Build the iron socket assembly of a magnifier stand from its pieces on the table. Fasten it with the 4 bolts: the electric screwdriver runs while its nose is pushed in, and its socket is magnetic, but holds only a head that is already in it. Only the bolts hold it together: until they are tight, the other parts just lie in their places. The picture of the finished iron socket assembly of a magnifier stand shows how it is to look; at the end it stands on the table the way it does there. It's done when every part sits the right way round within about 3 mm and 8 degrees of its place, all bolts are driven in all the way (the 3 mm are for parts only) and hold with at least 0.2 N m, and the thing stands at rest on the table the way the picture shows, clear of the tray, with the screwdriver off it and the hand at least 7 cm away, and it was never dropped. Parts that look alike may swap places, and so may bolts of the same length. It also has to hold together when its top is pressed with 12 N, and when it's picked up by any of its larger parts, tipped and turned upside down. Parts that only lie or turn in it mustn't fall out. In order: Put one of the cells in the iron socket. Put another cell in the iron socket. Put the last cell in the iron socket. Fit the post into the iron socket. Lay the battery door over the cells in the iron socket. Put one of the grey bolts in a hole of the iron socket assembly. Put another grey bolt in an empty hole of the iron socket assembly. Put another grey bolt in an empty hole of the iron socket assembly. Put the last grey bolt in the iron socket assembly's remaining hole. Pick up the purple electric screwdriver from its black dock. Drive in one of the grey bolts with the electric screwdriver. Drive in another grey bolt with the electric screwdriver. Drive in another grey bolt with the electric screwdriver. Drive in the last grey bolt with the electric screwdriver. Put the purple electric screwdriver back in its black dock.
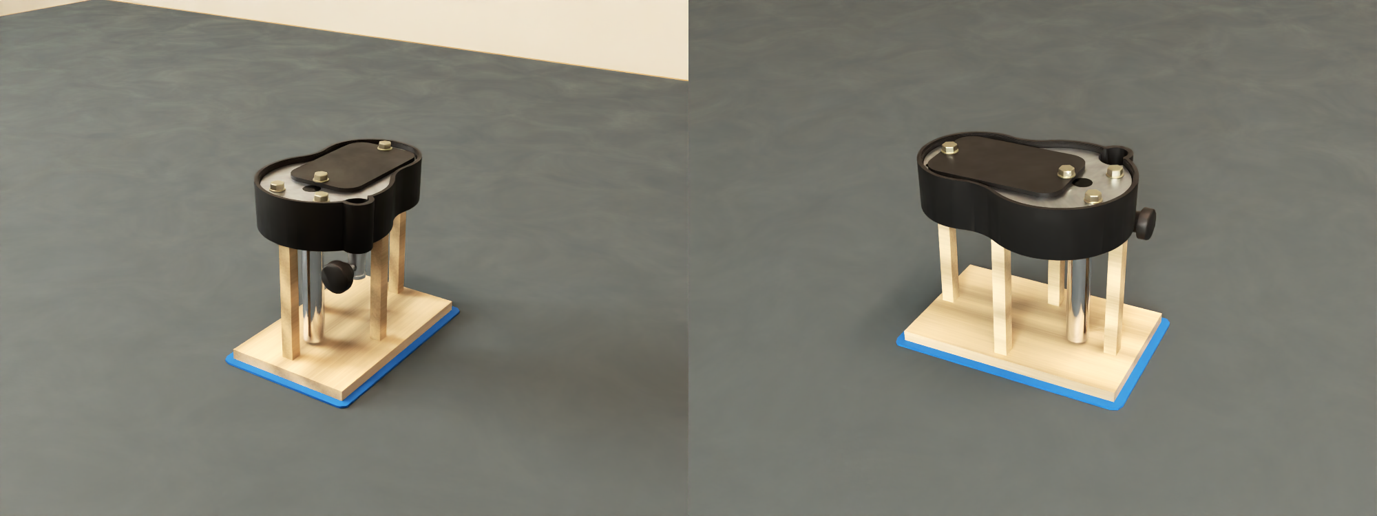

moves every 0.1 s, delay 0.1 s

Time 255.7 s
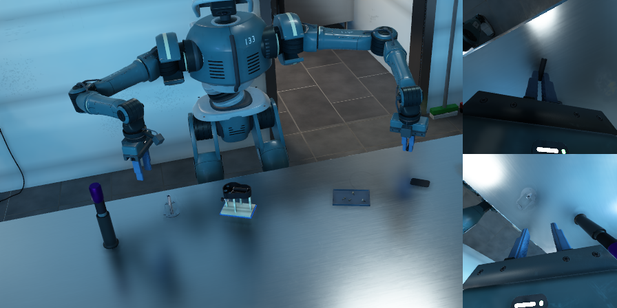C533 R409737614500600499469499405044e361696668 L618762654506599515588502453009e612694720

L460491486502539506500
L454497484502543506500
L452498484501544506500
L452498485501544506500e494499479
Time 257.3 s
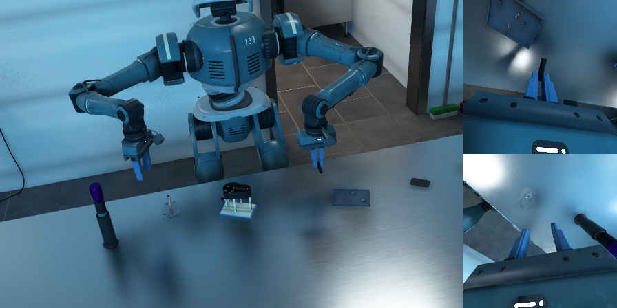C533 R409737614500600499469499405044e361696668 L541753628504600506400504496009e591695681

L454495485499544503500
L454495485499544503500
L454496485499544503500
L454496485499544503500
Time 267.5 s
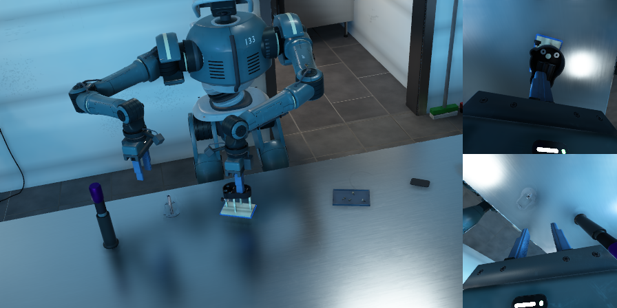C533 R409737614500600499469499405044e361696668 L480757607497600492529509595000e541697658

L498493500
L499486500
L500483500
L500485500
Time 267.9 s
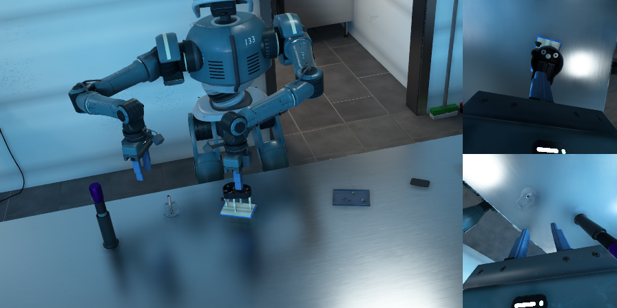C533 R409737614500600499469499405044e361696668 L480753608497600491529509595000e541696657

L500487500
L500488500
L501490500500500500540
L501491500500500500540
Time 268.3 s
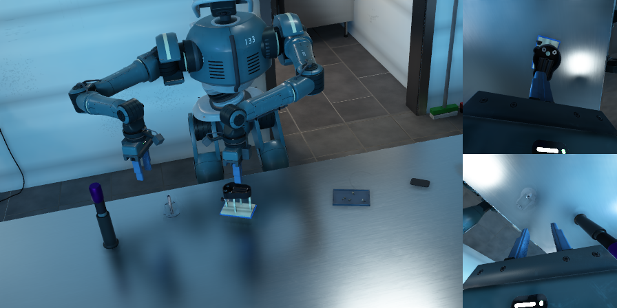C533 R409737614500600499469499405044e361696668 L480748608497600491529509595000e541693657

L500493500500500500540
L500496500500500500540
L500499500500500500540
L500500500500500500537
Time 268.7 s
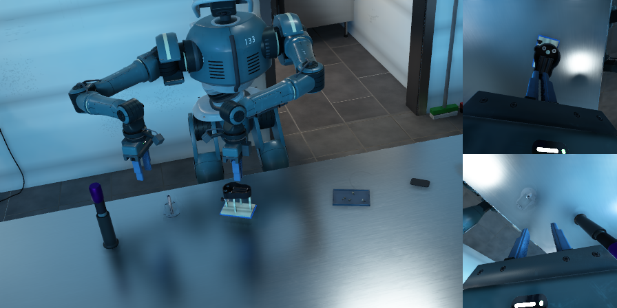C533 R409737614500600499469499405044e361696668 L480745608497600491529509595011e542691657

hold
hold
hold
hold
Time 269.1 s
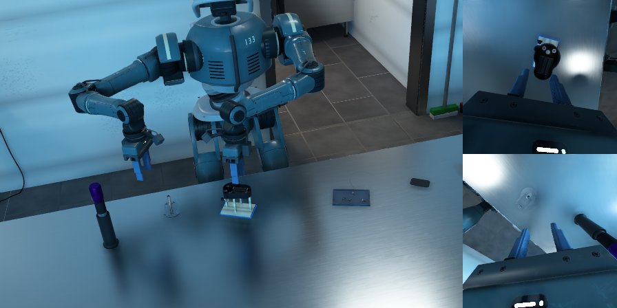C533 R409737614500600499469499405044e361696668 L480745608497600491529509595043e542691657

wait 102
R500497500 L500497500
R500493500 L500493500
R503491500500497500500 L506488504
R507491500500493500503 L516484509
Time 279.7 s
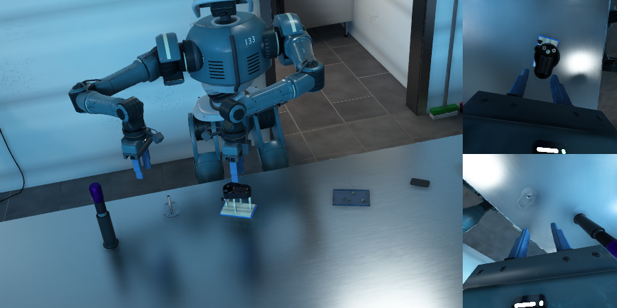C533 R409735614500600499470499405044e361696668 L480743608497600491529509595043e542691657

R517502500500485500500 L527481515501500500500
R527520500500475500500 L536479520502500499500
R529530500500473501495 L542479523502500499500
R524530500500477500500 L545480525502500499500
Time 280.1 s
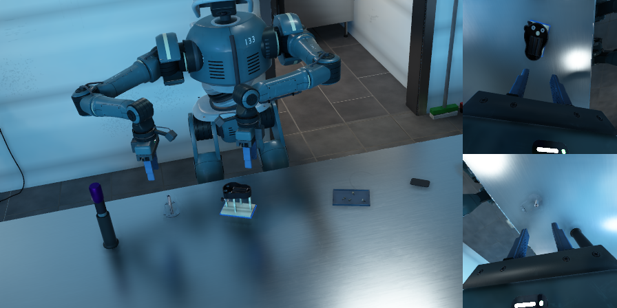C533 R417739613500600499498499400047e364697664 L493735615498600492529508595043e554687659

R516527501500484500500 L545481525502500499500
R508526500500491500500 L544480526502500499500
R504522500 L544480527503500500500
R501515500 L543481527e538490527
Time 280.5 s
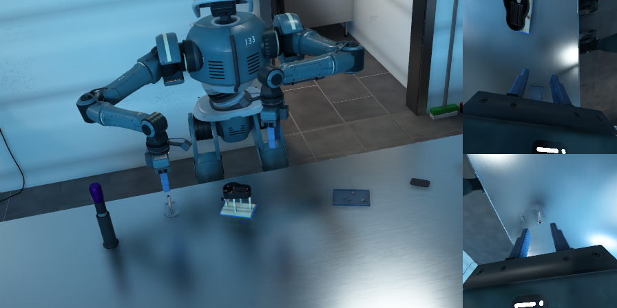C533 R423751613500600500518500402042e367702661 L512726626498600494529506596043e574683667

R500508501 L544480526502500499500
L544480525502500499500
R500500500 L544480524503500499500
L544480523
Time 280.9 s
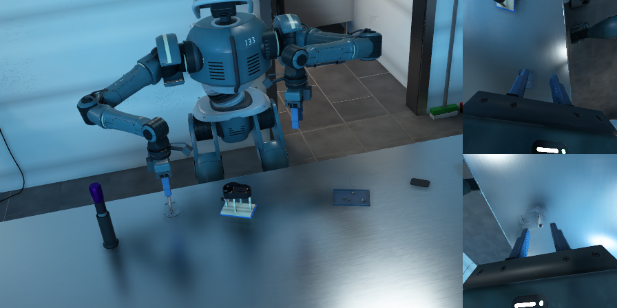C533 R423754614500600499518499402042e367704662 L531717637499600497529504596043e590680680

L539482520502500499500
L532485516e518494525
L523489512e512491520
L515493508
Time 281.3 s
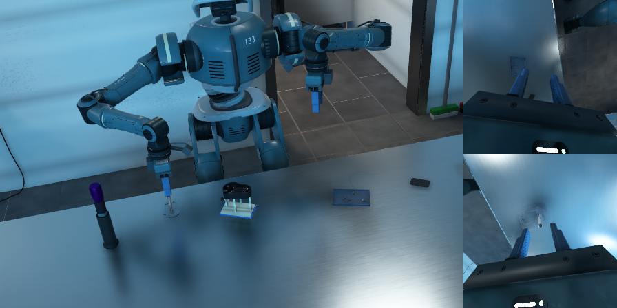C533 R423753614500600499518499402042e367703662 L547710645499600498529502596043e600678693

L508497505501500500500e503495508
hold
hold
hold
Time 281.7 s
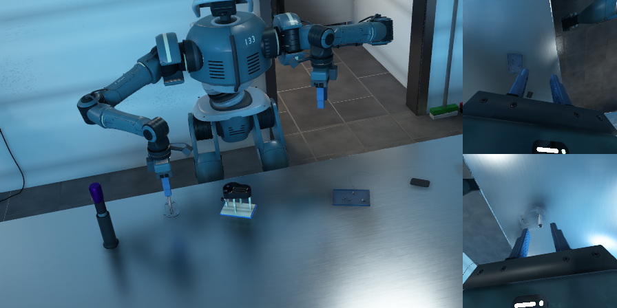C533 R423754614500600499518499402042e367703662 L549709647499600499529501596043e602675697

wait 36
R500502500
R500505499
R500509499500500500496
R501513499
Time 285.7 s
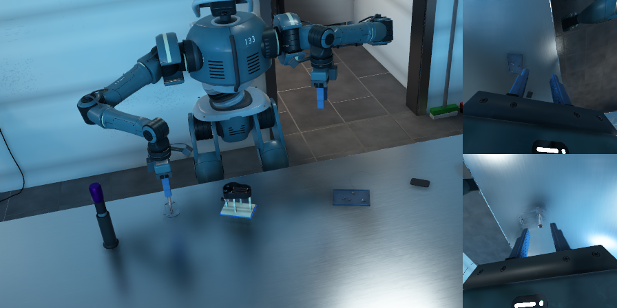C533 R423755613500600499518499402042e367703662 L549709647499600499529501596043e602675697

R501516499500500499492
R500517500
R499515500500500500496
R499511500
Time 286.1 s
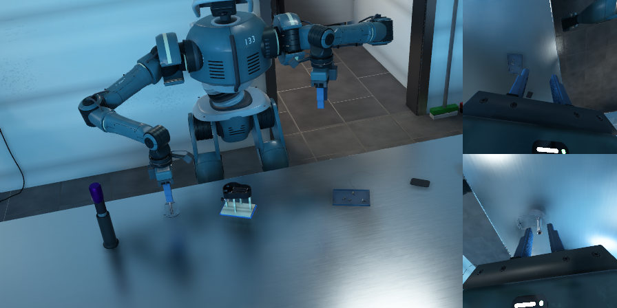C533 R423761613501600499518499402030e368706662 L549709647499600499529501596043e602675697

R500507500
hold
hold
hold
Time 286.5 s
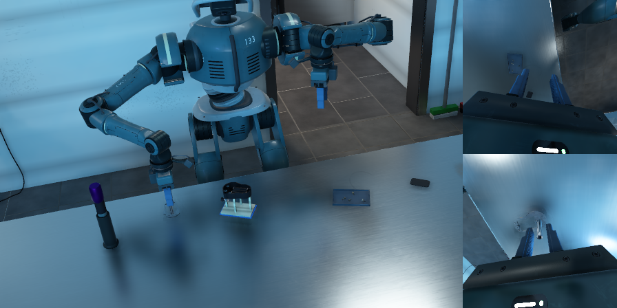C533 R423764613500600500518500402026e368707662 L549709647499600499529501596043e602675697

hold
hold
R500500500500500500474
hold
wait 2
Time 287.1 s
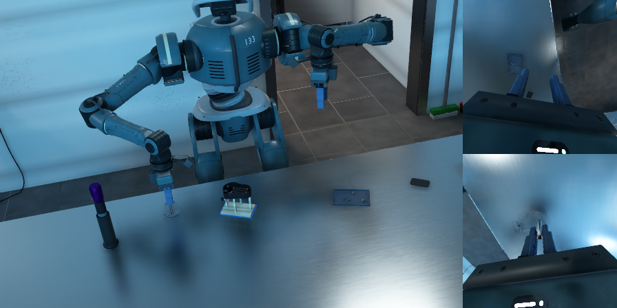C533 R423764613500600500518499402009e368707662 L549709647499600499529501596043e602675697

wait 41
R500499500 L500499500
R500494500 L500496499500499500500
R501487500500499500500 L497494498500497503495
R503479500500498498500 L491500495499492512500
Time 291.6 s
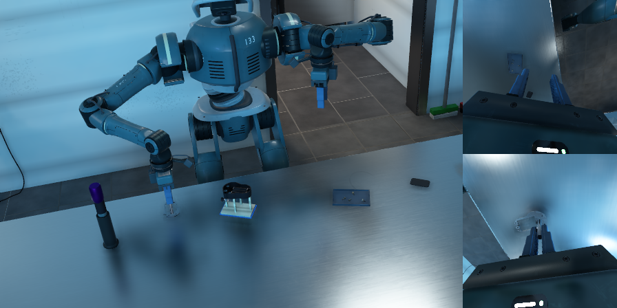C533 R423764613500600500518500402009e368706662 L549708647499600499528501596043e602675697

R508473501501496493500 L484508492498487522491
R521472504502489482500 L479514489499482530500
R533474505502481471500 L475517486501479536492
R540474506500478464500 L474516485504478539500
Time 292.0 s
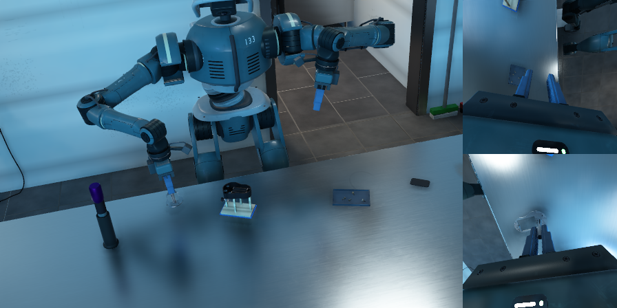C533 R427753614513599502526498404009e366704663 L544711644471596495509508599030e605681702

R543472505497478461500 L475514485507480540492
R545469505493479459500 L475514485510482542500
R545468505491481458500 L476513485512484542494e503527512
R544467504488484458500e504520503 L477513486514487542500
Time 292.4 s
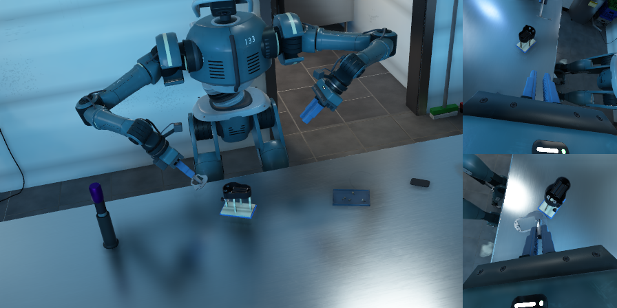C533 R445742616562577511549472417009e364707666 L533718637424564487478493597014e609693710

R542466504486487458500 L478511486515490540493
R540465504485490459500 L475509486514493534500
R536468505485493462500 L473505487510496525500
R533476504488496471500 L471503489506498517500
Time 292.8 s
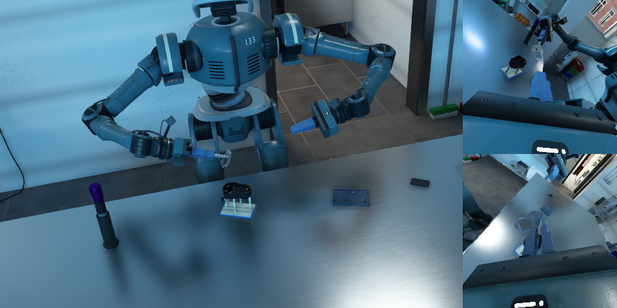C533 R463728618594530517534430437009e368718667 L523724632403517482477459588000e607707709

R531486504492499481500 L472503492504499510500
R530492505496500489500 L472502494502500505500
R527495505498500495500 L473500495
R521498504499500498500 L479500497
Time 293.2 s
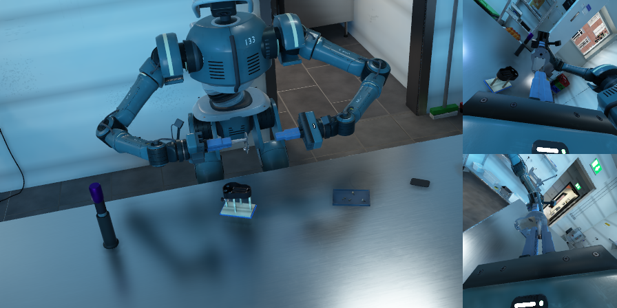C533 R477721619598501518510416447009e377730666 L511725628402500481484449585000e601716702

R514500503 L487500499500500500500
R506500502 L494500500
hold
R500500500
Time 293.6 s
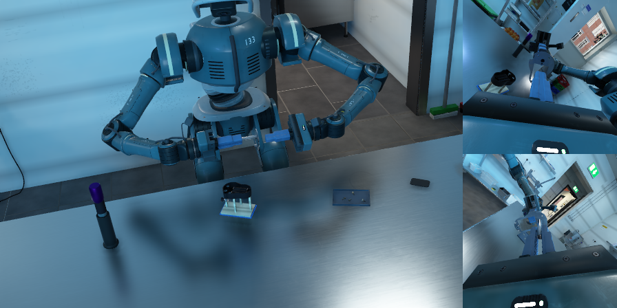C533 R484721621598499518509415448009e380732665 L504725627402500482484449585000e599717699

hold
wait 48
L496500499
L491500498
L487500498
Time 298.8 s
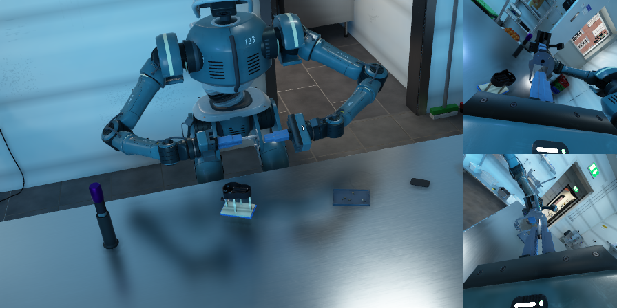C533 R484721621598499518509415448009e380732665 L503725626402500481484449585000e598717698

L486500498499501500500
L488500498
L491500499
L495500500
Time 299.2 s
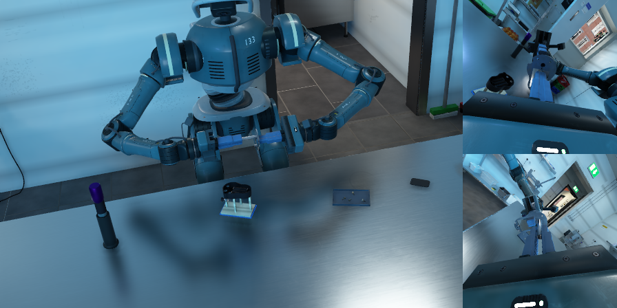C533 R484721621598499518509415448009e380732665 L498725625402500482485450585000e596719695

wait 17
L500500500500500500530
hold
hold
hold
hold
hold
